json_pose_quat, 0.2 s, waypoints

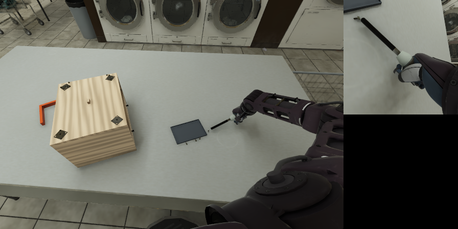R 378 -521 23, -36 -22 -91, 93 -11 -35, 0, tips 30 53 86, 17 30 59, 5 29 59, -7 26 55, -18 25 53. Base. Head -26 51. Camera 119 -37 649, 56 -27 -78, -44 -90 0
{"arm": {"position": [0.378, -0.521, 0.023], "rotation": [0.045, -0.713, -0.667, 0.213], "gripper": 0.000, "thumb": [0.030, 0.053, 0.086], "index": [0.017, 0.030, 0.059], "middle": [0.005, 0.029, 0.059], "ring": [-0.007, 0.026, 0.055], "little": [-0.018, 0.025, 0.053]}, "base": [0.000, 0.000, 0.000], "head": [-0.450, 0.897]}

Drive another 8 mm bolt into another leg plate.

{"arm": {"position": [0.370, -0.500, 0.057], "rotation": [0.096, -0.751, -0.621, 0.203], "thumb": [0.028, 0.056, 0.085], "index": [0.017, 0.039, 0.046], "middle": [0.004, 0.039, 0.051], "ring": [-0.009, 0.036, 0.045], "little": [-0.018, 0.034, 0.040]}, "head": [-0.448, 0.897]}
